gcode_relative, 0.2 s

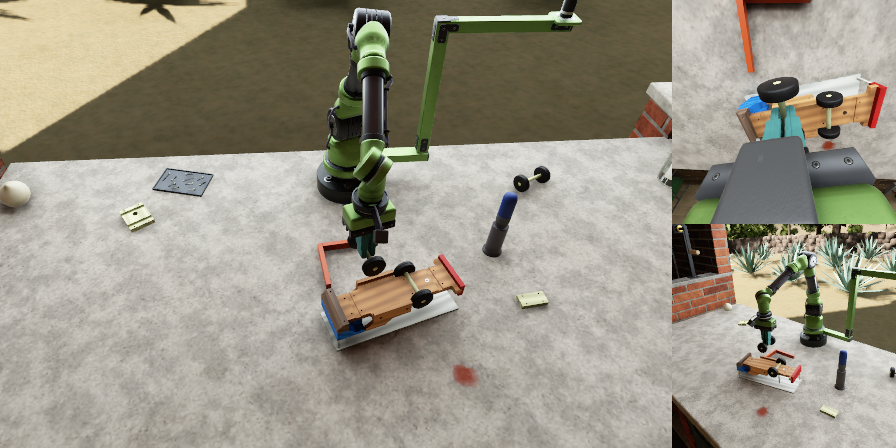R 395 4 923, -1 0 -100, -28 96 0, 9. Camera 1060 -115 1685, -70 6 -71, 7 100 1

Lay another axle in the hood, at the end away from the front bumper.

G91 G1 X10.7 Y43.3 Z-2.3 A0.0 B0.0 C0.0 S0.0
